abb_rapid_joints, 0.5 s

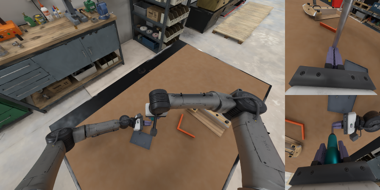R joints 76 29 -84 123 79 -96 93, 390 -61 268, 3 1 -100, -1 100 1, 34. L joints 42 31 -88 96 -42 18 -98, 389 -45 78, 0 -96 -27, -100 0 0, 2. Torso joints 391. Base. Head 0 60. Camera 227 0 763, 50 0 -87, 0 -100 0
T_ROB_R: MoveAbsJ [76.4,28.7,-83.7,123.2,78.5,-96.2,93.1], vmax, fine, tool0;
T_ROB_R: g_MoveTo 34.0;
T_ROB_L: MoveAbsJ [42.4,31.2,-88.2,95.7,-41.6,18.3,-97.7], vmax, fine, tool0;
T_ROB_L: g_MoveTo 1.8;
Set_torso [390.7];
Set_base [0.0,0.0,0.0];
Set_head [0.1,59.9];

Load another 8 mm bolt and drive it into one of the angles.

T_ROB_R: MoveAbsJ [76.4,28.8,-83.6,123.3,78.6,-96.0,93.0], vmax, fine, tool0;
T_ROB_R: g_MoveTo 0.0;
T_ROB_L: g_MoveTo 16.8;
